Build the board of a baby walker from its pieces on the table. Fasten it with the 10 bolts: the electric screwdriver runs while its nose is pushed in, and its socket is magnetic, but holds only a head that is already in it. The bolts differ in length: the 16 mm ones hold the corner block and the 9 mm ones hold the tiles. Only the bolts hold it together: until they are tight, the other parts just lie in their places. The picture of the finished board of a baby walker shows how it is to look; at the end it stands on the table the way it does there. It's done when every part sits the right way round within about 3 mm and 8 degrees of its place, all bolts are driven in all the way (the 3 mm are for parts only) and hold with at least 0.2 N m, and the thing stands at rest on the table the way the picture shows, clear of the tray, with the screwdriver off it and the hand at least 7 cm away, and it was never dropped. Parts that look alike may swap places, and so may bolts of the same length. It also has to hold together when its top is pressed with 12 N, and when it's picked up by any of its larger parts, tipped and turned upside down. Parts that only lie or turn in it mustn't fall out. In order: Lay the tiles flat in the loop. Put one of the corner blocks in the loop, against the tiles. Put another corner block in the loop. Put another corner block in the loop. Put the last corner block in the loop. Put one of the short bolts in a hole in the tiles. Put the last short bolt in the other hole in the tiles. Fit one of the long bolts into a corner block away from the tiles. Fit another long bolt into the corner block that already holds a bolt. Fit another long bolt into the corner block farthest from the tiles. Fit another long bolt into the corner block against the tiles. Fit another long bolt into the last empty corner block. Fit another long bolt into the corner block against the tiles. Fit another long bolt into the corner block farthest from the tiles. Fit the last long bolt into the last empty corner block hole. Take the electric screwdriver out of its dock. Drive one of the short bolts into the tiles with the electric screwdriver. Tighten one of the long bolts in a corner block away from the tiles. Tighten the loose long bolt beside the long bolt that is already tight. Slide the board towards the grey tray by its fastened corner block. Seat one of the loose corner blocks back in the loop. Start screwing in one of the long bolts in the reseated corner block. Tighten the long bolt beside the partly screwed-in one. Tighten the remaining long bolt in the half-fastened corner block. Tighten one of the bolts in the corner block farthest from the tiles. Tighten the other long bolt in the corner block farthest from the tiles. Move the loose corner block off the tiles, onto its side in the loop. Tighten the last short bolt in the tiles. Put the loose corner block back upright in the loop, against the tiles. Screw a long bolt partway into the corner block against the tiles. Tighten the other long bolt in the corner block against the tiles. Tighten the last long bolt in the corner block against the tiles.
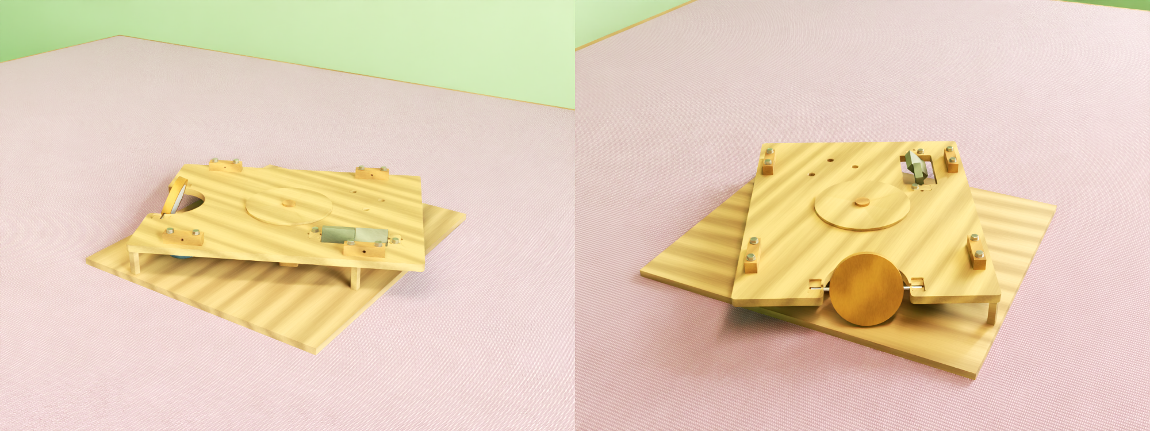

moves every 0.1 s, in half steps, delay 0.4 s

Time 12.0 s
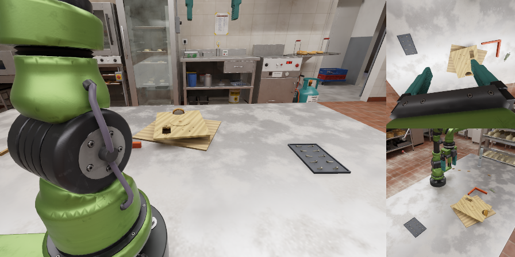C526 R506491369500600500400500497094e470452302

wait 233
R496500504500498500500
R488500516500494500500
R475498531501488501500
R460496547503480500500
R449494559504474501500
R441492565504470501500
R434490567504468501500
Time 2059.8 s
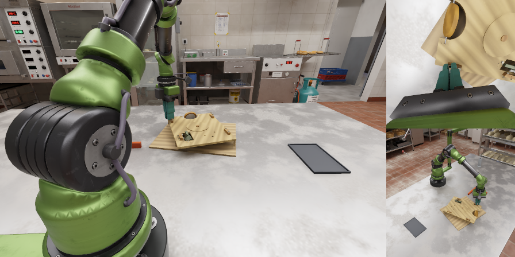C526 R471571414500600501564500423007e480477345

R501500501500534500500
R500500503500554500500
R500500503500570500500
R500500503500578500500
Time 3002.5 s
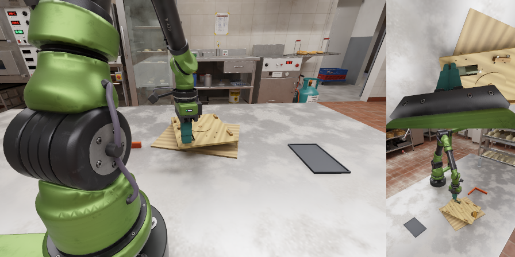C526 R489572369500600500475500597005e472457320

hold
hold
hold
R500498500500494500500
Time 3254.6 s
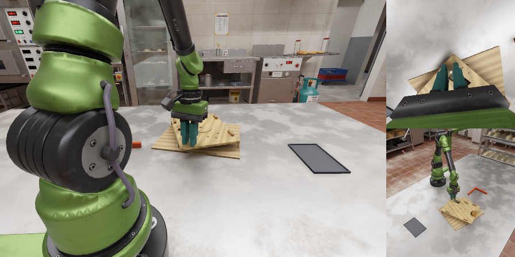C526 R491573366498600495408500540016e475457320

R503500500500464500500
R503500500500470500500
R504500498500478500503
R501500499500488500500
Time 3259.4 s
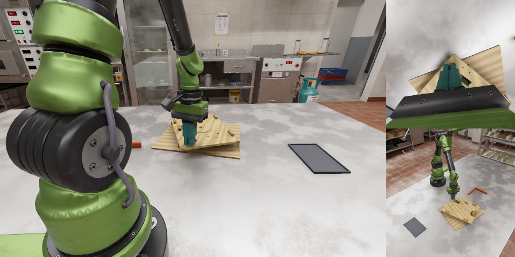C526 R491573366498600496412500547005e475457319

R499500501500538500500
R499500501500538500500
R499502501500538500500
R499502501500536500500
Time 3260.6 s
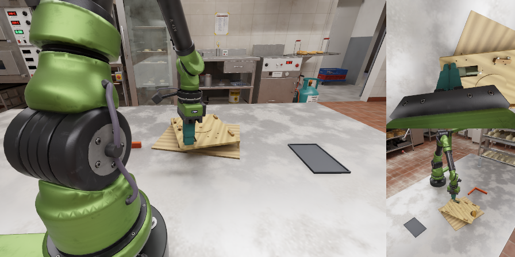C526 R490573367495600499472500596005e473457320

R500500500500492500500
R500500500500484500500
R500500500500472500500
R501500499500466500500
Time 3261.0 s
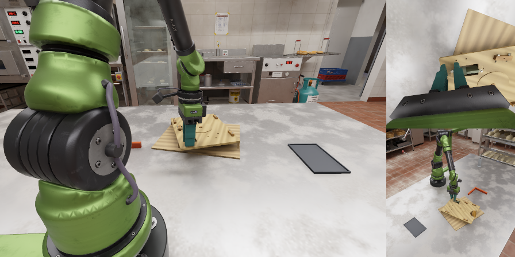C526 R491573367495600499475500597019e473457320

R503498497500464500500
R501498499500462500500
R501500499500462500503
R504502498500462500500
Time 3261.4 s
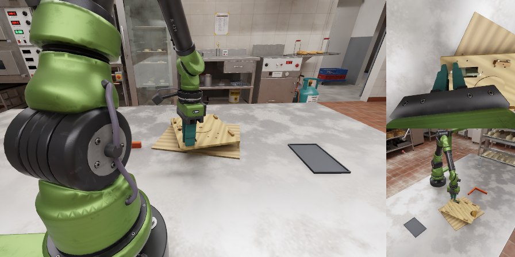C526 R491573367495600498461500592015e473457320

R501502499500462500500
R501500499500462500500
R501500499500462500497
R503500500500462500500
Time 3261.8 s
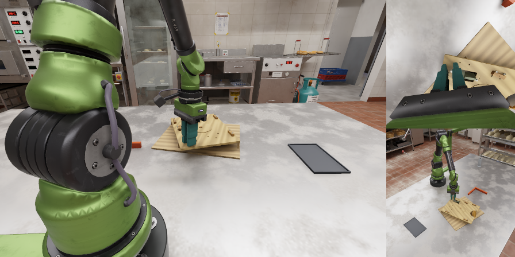C526 R491573366496600497437500578015e474457320

R503500500500464500500
R501498499500464500500
R501500499500462500500
R503500497500462500500
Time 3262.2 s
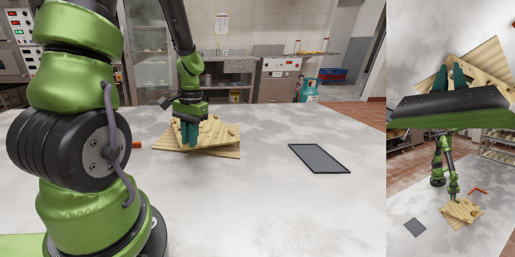C526 R491573366497600496418499557018e475458320

R503500497500464500500
R503500500500464500500
R503500500500462500503
R503500500500464500500
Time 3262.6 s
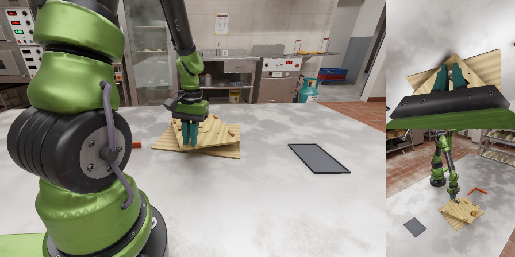C526 R492573366498600495405499532015e476458319

R503500500500470500500
R503500500500478500497
hold
R500500500500498500500
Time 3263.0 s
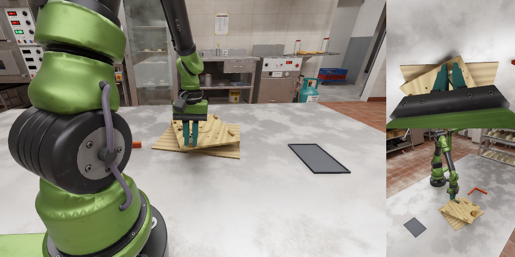C526 R492573366499600495400499505015e477458319

hold
hold
hold
hold
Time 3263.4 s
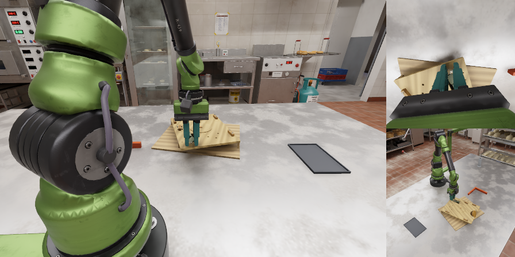C526 R493573366500600495400499492012e478458319

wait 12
R500500500500500500497
R500500500500500500508
hold
hold
R500500500500500500508
R500500500500500500497
R500500500500500500497
hold
hold
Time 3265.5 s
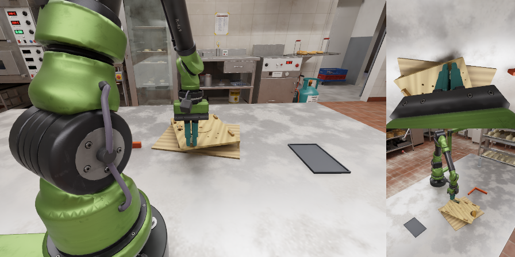C526 R493573366500600495400499493009e478458319

R500500500500500500497
hold
hold
R499500499500500500508
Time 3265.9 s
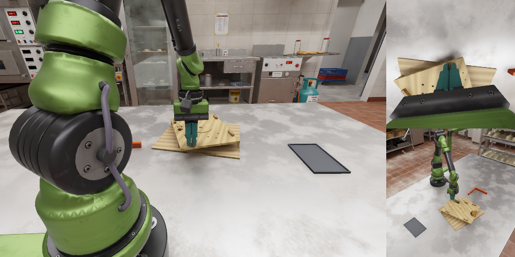C526 R493573366500600495400499493005e478458319

R499500499500506500508
R499500499500514500500
R499500499500526500508
R499500499500534500500
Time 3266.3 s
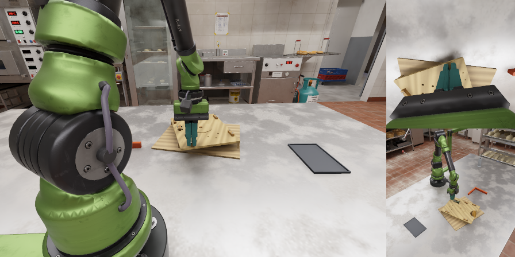C526 R493573366500600495400499493005e478458319

R499500499499536499500
R499502499499538499500
R500502500499538501500
R500502500499538501500
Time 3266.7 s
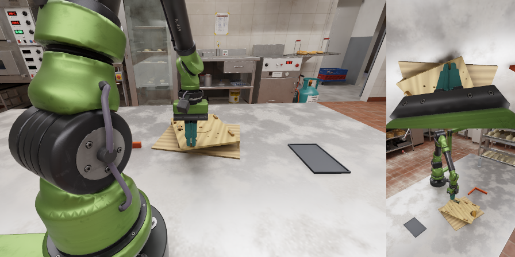C526 R493573366499600495400499503005e477458319

R500500500500538500500
R501500501500538497500
R500498503499538499500
R500498503500538500500
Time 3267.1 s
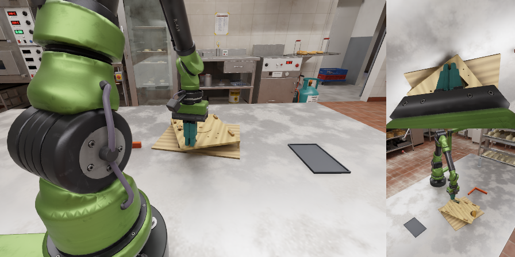C526 R492573366498600495405499530005e476458319

R499500504500538500500
R497500503500538500500
R497500503501536499500
R497500503501536499500
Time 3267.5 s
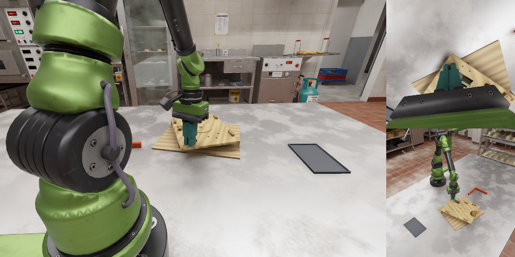C526 R492573366497600495417500555005e475458320

R499500504500538500500
R499500504500538500500
R497498503500536500500
R497498503500536500500
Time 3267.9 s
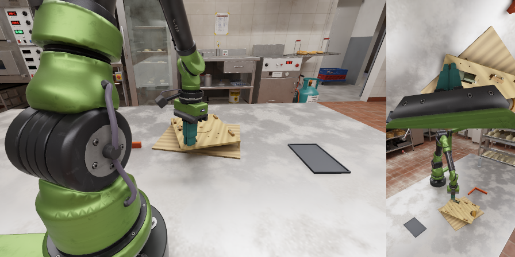C526 R491573366496600497435500576005e474458320

R497500503501530501500
R497500503501522501514
R499500501500512500507
hold
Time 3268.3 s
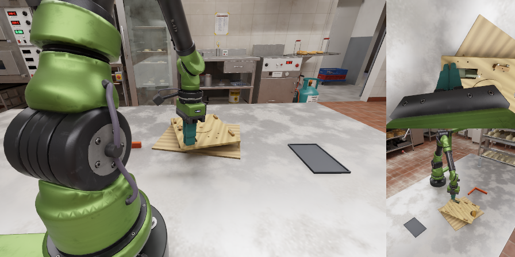C526 R491573367495600497459500591005e473458321

hold
R500500500500500500497
hold
R500500500500498500500
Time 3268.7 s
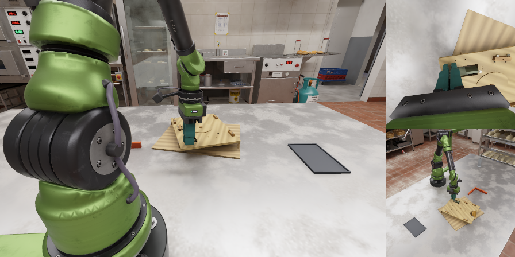C526 R491573367495600499475500597015e472458321

R500500497500492500500
R500500497500484500497
R500500497500476500500
R501500499500468500500
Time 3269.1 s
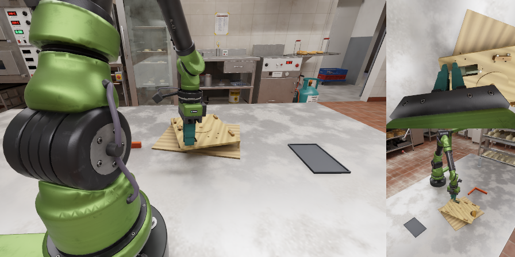C526 R491573367495600499475500597012e472458321

R501500499500464500500
R501500499500462500500
R503500497500462500500
R503500497500462500500
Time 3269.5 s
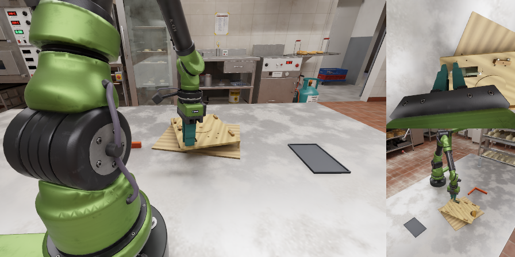C526 R490573367495600498465500594012e473457321

R503500497500462500500e511500494
R503498497500462500500
R503498497500462500500
R503500497500464500500
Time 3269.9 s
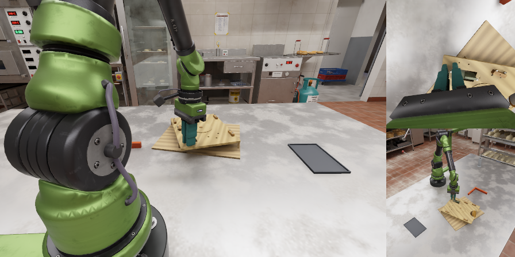C526 R491573366496600497441500581012e474458320

R503502497500464500500
R501500499500462500500
R503500500500462500500
R503500500500464500500
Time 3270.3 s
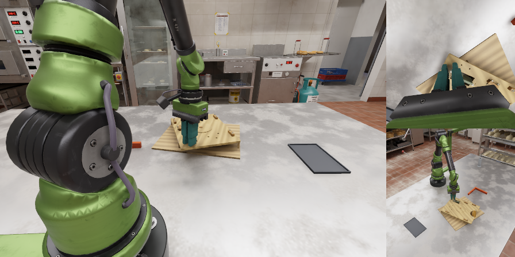C526 R491573366497600496420500561012e475457319

R503500500500464500500
R503500500500462500500
R503500500500462500500
R501500499500464500500
